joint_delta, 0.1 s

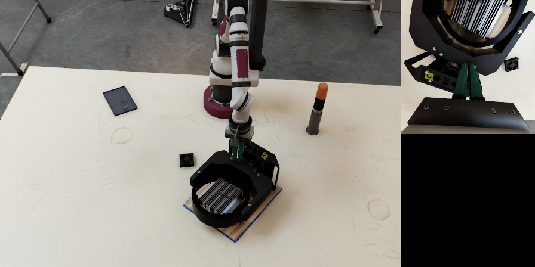R joints -8 26 108 -14 53 -171, 380 57 129, 1 0 -100, -25 -97 0, 5. Camera 1338 30 1267, -68 -6 -73, -9 100 0

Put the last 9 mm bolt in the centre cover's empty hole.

R501504498499500500496
